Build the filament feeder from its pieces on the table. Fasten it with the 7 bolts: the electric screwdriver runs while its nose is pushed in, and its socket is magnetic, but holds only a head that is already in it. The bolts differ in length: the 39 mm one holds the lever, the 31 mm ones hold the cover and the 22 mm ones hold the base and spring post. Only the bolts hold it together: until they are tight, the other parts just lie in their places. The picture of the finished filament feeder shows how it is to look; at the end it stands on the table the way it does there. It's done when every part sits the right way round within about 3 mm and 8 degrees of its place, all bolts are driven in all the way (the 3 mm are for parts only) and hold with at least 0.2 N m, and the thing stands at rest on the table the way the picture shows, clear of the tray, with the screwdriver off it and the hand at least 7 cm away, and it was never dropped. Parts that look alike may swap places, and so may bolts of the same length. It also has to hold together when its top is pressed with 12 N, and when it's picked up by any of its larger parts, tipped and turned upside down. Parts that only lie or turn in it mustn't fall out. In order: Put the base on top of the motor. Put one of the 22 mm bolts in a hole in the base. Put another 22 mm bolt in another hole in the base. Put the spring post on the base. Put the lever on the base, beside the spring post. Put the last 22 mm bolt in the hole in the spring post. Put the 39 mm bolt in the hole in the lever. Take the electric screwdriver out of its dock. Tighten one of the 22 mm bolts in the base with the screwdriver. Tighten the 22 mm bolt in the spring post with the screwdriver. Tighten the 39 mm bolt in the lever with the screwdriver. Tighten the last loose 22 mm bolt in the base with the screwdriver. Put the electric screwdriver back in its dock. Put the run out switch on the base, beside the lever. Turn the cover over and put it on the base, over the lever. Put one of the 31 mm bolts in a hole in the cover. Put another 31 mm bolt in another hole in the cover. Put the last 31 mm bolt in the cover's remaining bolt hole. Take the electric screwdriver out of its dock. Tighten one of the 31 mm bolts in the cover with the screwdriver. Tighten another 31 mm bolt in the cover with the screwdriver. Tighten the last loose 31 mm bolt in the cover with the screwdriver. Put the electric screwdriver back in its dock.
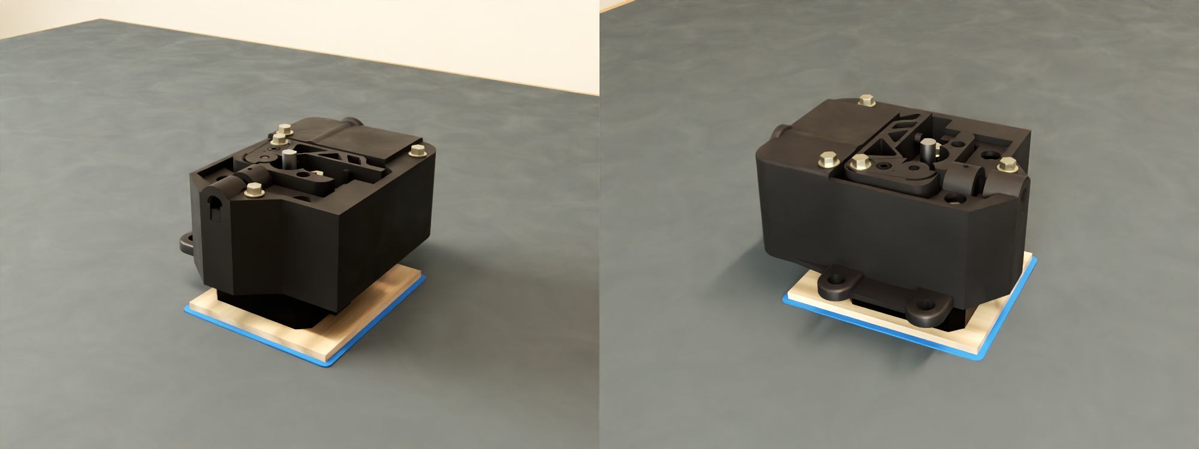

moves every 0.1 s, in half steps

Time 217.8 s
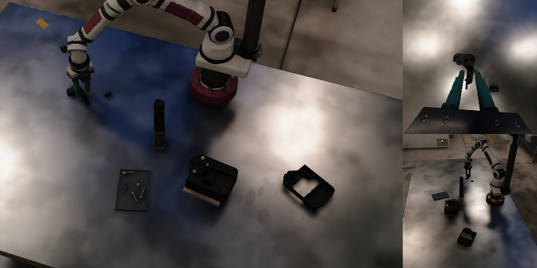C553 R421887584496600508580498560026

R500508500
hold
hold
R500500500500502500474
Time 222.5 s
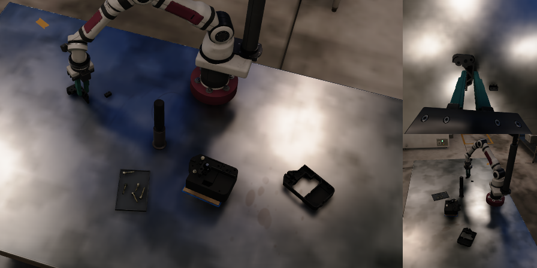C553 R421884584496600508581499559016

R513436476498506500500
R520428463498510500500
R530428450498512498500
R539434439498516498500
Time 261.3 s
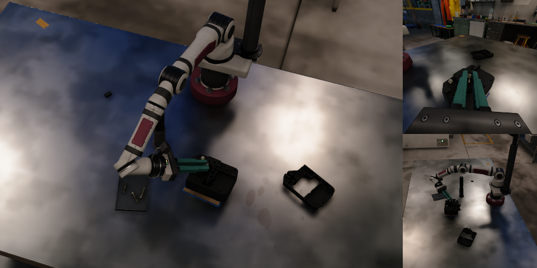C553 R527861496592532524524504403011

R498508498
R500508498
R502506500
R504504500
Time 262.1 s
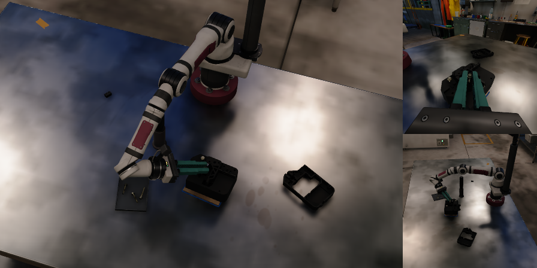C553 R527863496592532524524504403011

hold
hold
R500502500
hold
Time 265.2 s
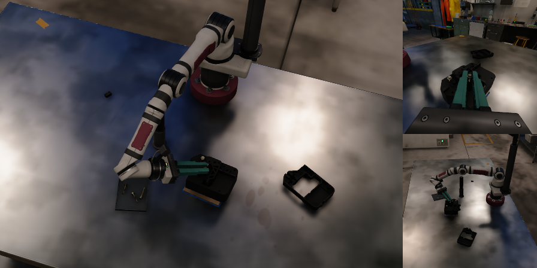C553 R527864496592530524524502403011

R500504500500498498500
hold
hold
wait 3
R500500500500500500514
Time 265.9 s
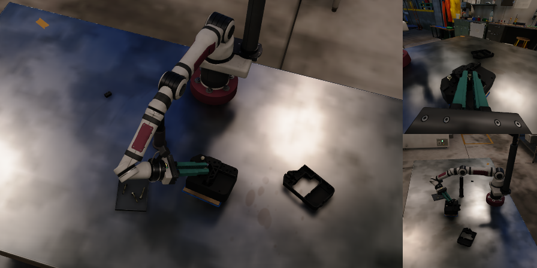C553 R527865496592529525525502403011

R500500500500500500504
hold
hold
hold
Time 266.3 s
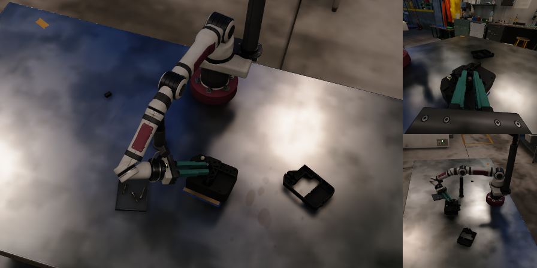C553 R527865496592529525525502403015

hold
hold
hold
hold
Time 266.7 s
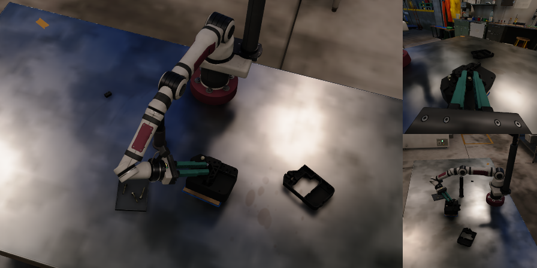C553 R527865496592529525525502403015

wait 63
R500498500
R500494500
R500488500500502502500
R496480499505504505500
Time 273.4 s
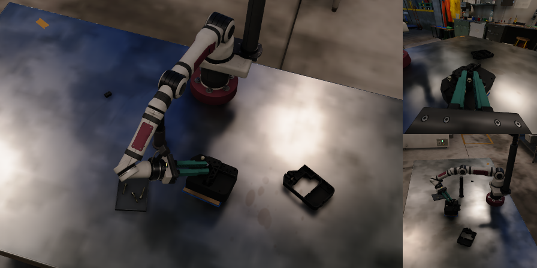C553 R527863496592530524525502403015

R489476495509506511500
R483478492516510518500
R475488491524516527500
R467498490528520535500
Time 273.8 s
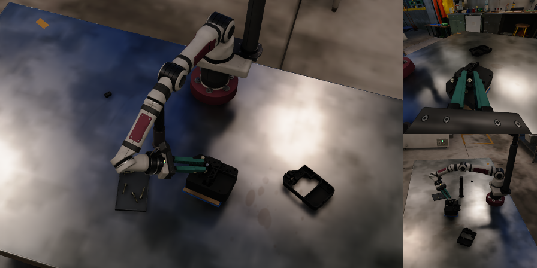C553 R524859495589540521516516403015

R462506487531524537500
R460512487533528538500
R458514487533532538497
R458516487531534539507
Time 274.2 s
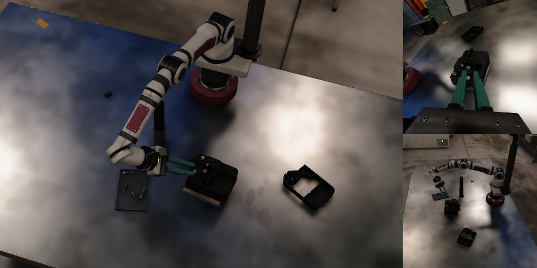C553 R515861492579559516488540409015

R458518487529534539500
R456518489529534539500
R456520489527538537500
R456520489525540537500
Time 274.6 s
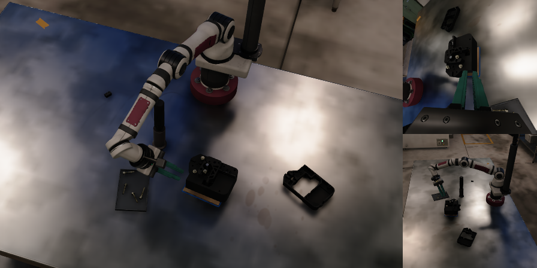C553 R506865490563576511453550427012

R456522489525540537500
R458522489522540536500
R456524489521542536500
R456524489519544536500
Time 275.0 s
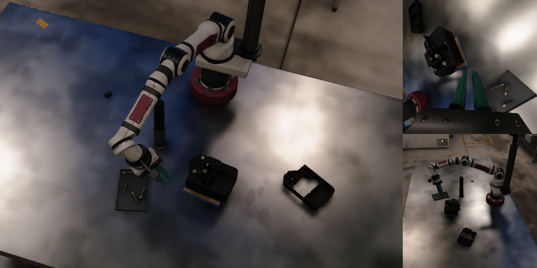C553 R497870487545589509422544454012

R457526491516544534500
R455526493514544535500
R455528495514546535500
R455530493512548535500
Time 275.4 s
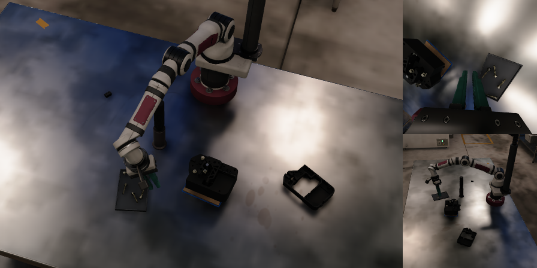C553 R488875486524597508404525488012

R457532493510544533500
R461530495510538531500
R469526498507532525500
R480520498502522518500
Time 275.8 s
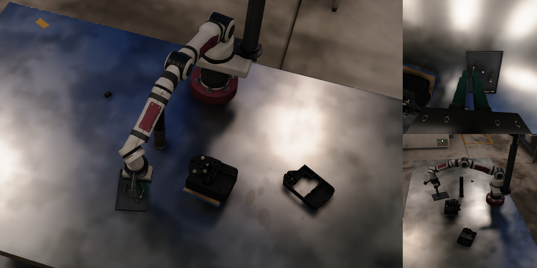C553 R480882484506599511402504519012

R488514499501512510500
hold
hold
hold
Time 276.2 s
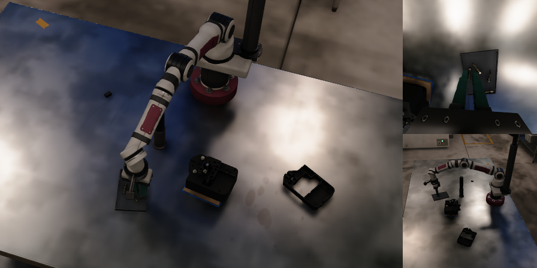C553 R478884484502599511403499524012

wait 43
R500502500
R500504500
R500506502
R500510502
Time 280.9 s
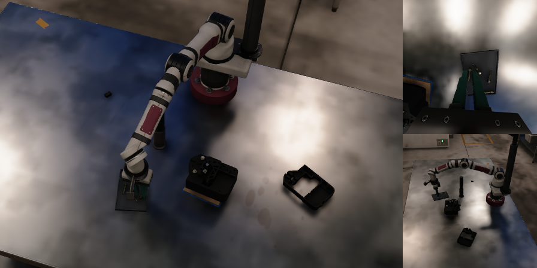C553 R478884484502599511403499524012

R502514500
R502516500
R500516502
R500516502
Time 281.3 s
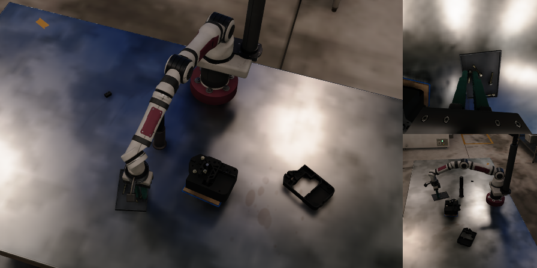C553 R479888484502599511403499524012

R500512502
R500512502500500500488
hold
hold
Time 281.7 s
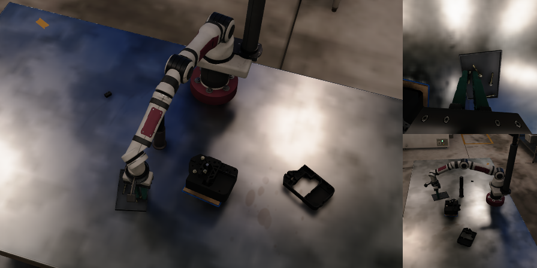C553 R479888484501599511403499524011

hold
hold
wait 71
R500508502
R500506502
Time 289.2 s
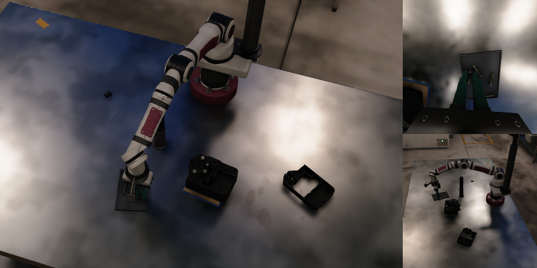C553 R479888484502599511403499524011

R500502502
R500498502
R500496504
R501494508
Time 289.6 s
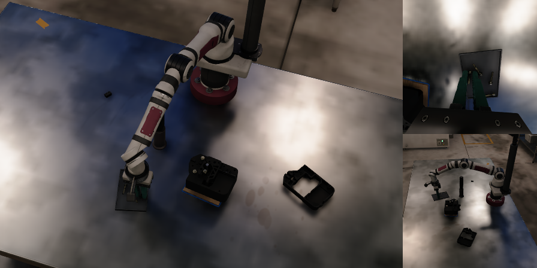C553 R479888485502599511403499524011

R499496512
R500498514
R500500516
R498498514
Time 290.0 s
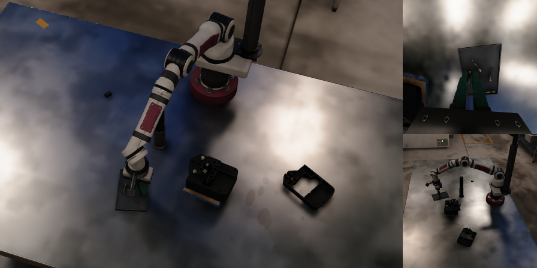C553 R479887488502599511403499524011

R496500513
R493502509
R491502507
R493502505
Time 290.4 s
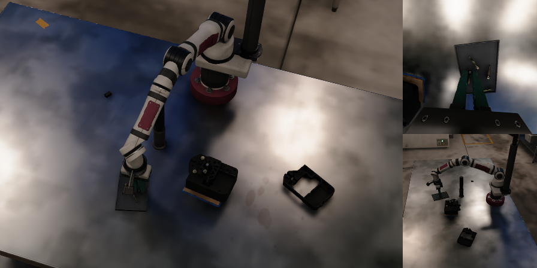C553 R477888490502599511403499524011

R496502502
R500502500500500502515
R500502500500500500507
hold
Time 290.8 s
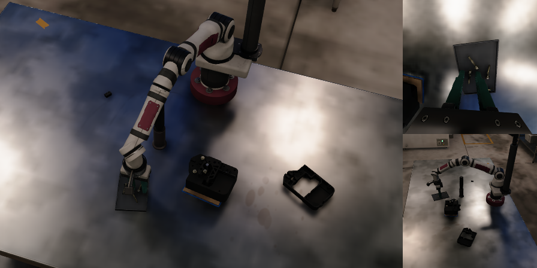C553 R477888490502599511403499524022

hold
hold
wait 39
R500502498
R500504496500502500500
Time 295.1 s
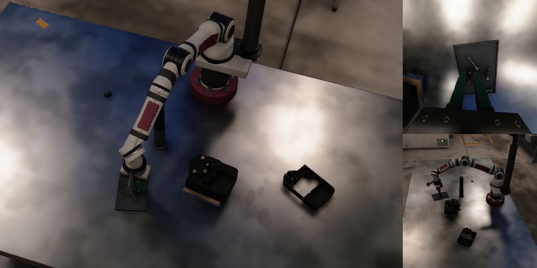C553 R477888490502599511403499524018

R500506496
R498506496500502500500
R498504498
R500502500
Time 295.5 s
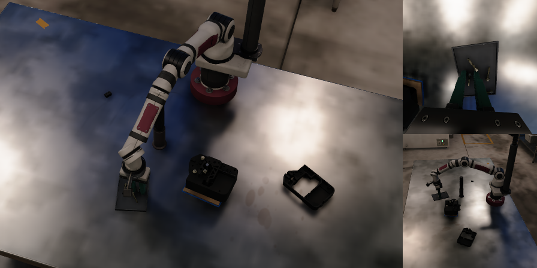C553 R476889489502599511403499525018

hold
hold
R500500500500500502482
hold
R500500500500500500500
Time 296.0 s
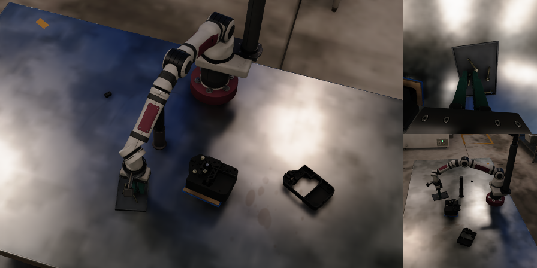C553 R477889489501599511403498525011

hold
hold
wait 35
R500496500
R500490500
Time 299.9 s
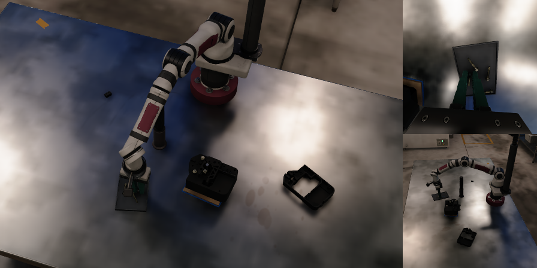C553 R476889489502599511403499525011

R504476501498496496500
R510464503495492493500
R521450504492484487500
R535440506488474481500
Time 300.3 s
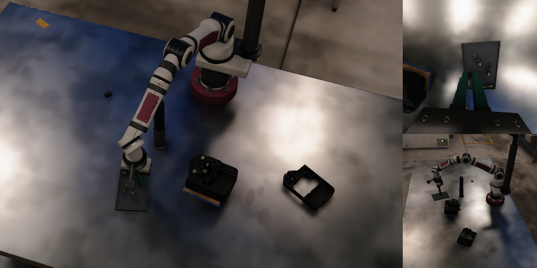C553 R480880490507600506401506516011

R545438509483466476500
R554440510478462470500
R558444509476460467500
R560448509476458467500
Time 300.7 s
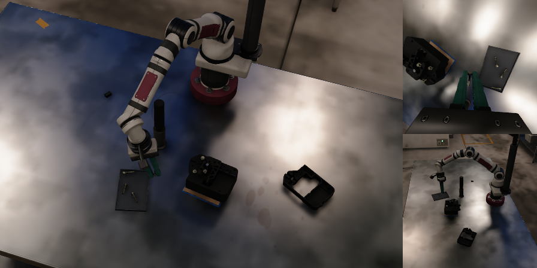C553 R491867492527596495405526485011

R560454511474458467500
R560458513470460467500
R558460513470460467500
R558462511468460468500
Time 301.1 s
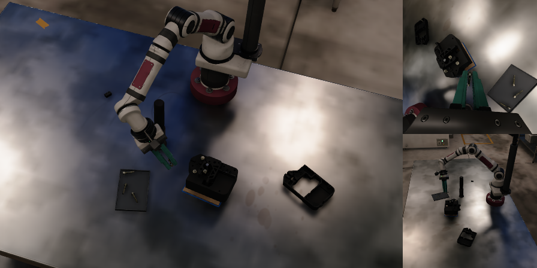C553 R503858495551585487422539451011

R558466511468462468500
R558470513466464468500
R560474513464464468500
R560478513464466468500
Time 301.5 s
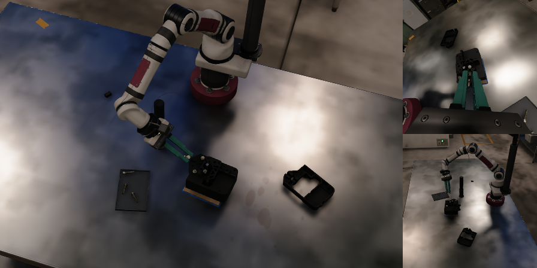C553 R516852498572567483447537424011

R558480513462466468500
R558484513460468467500
R558490513460472467500
R558496515462474466500
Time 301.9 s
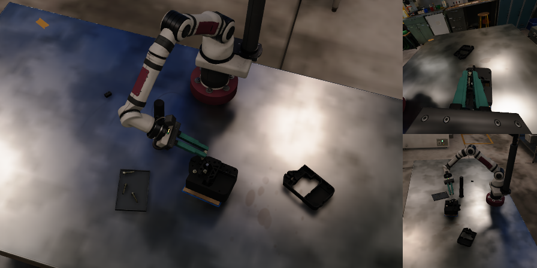C553 R528850501589544485473521406011

R554504516464476468500
R546514513466480470500
R535522510473486477500
R523524507482490484500
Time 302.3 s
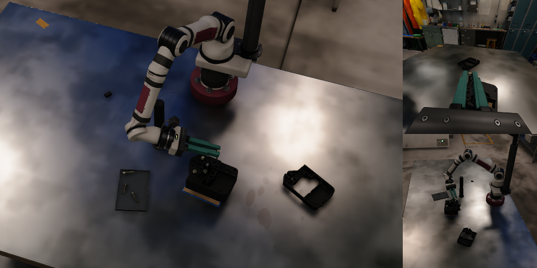C553 R537853503597522490489503401011

R513520504
R504514503496498499500
R500508502498500500500
hold
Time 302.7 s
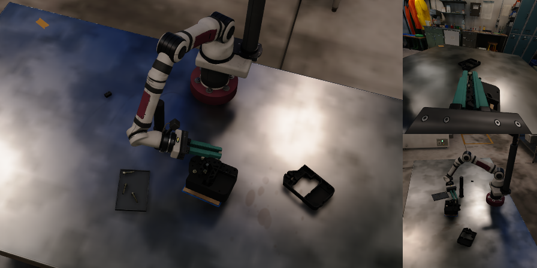C553 R538856504598520491490500400011

hold
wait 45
R498504498
R496508499
R498508498
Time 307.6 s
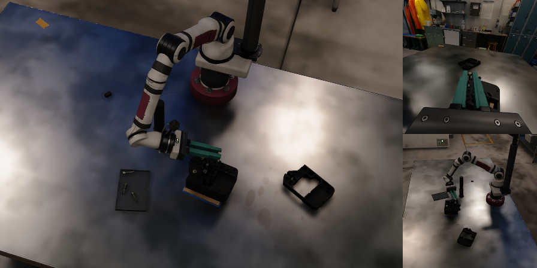C553 R538857504598520491490500400011

R502506500
R502506500
R502506500
R502504500
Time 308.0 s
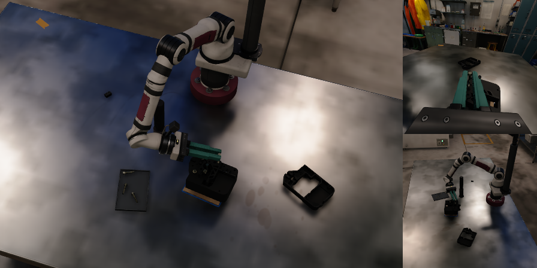C553 R538858504598520491490500400011

R502502500
R502502500
hold
R500502500
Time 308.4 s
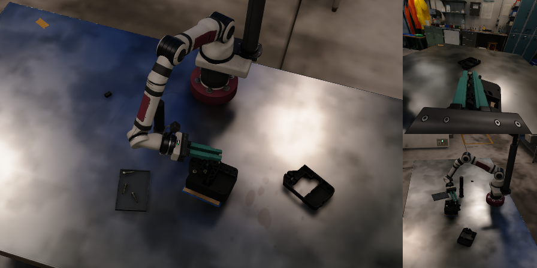C553 R538858504598520491490500400011

hold
R500502500
R500502500
hold
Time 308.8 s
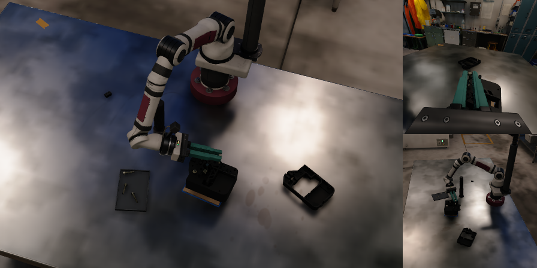C553 R538859504598520491490500400011

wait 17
R500502500
R500504498502500502500
R500506498
R500508500
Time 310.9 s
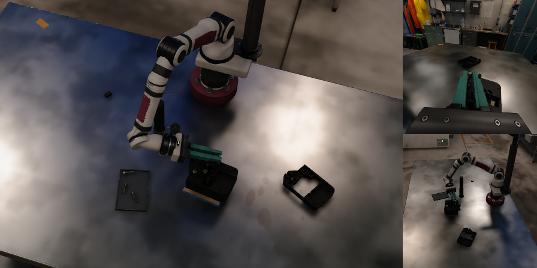C553 R538860503597521491490501400011

R500510500
R498510500
R498510500
R500508500
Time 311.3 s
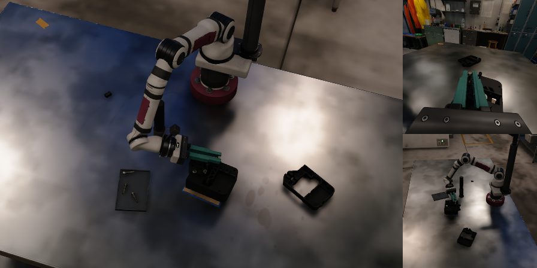C553 R538862503597521491490501400011

R500506500
R500504500
R500504500
hold
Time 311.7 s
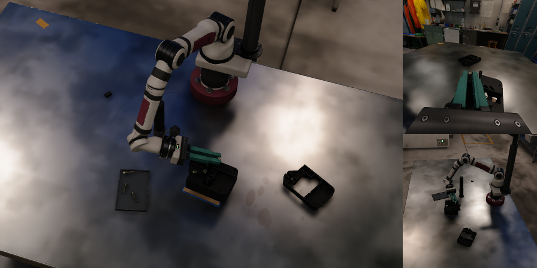C553 R538863503597521491490501400011

R500502500
R500502500
hold
hold
